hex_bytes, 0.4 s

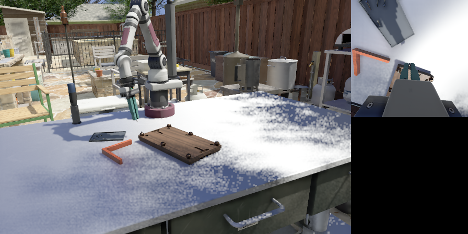R -186 354 1096, 15 99 -8, 52 -2 85, 6. Camera 444, -1 31 95, 100 3 0

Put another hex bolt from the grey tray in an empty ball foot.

506A4185D832D4259EFFF
